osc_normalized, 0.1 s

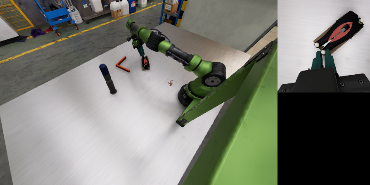R 499 -54 49, -41 -12 -91, -31 95 2, 11. Camera 29 451 532, 38 -38 -84, -70 -71 0

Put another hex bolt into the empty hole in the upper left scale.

[0.008, 0.004, -0.005, -0.022, 0.052, 0.002, 1.00]
